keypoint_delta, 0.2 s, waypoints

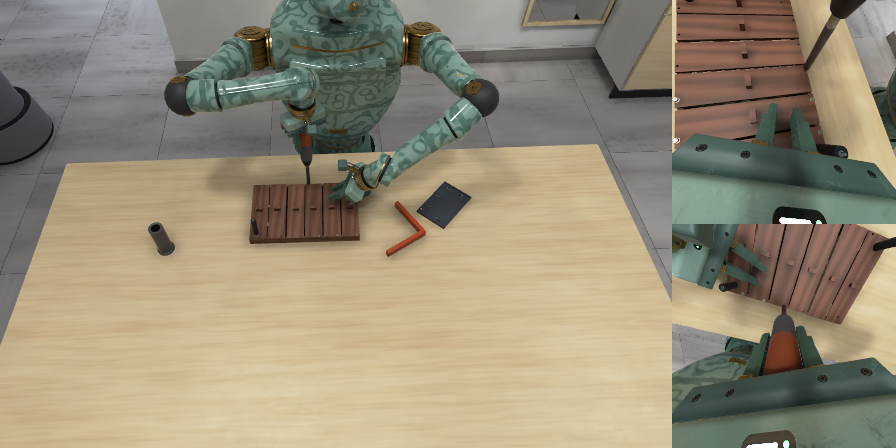R -97 994 966, 0 100 0, -85 0 -52, 34. L -19 1140 914, -65 73 22, 32 0 95, 20. Base. Camera 1190, -1 82 58, 100 1 0

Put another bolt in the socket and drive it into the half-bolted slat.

R500501500472500482530500518 L500500500 B500500500
